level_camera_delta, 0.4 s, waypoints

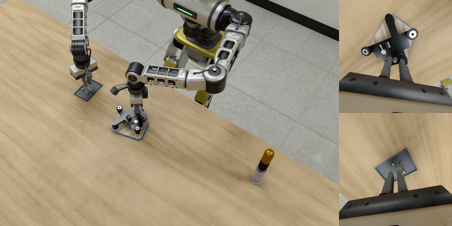R -343 1180 1040, 0 100 0, -76 0 -65, 11. L -107 1141 870, -2 100 -3, -9 3 100, 21. Base. Camera 1228, 2 80 60, 100 -2 0

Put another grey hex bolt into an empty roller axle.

R502533500500495500500 L500461500500500500500 B500500500
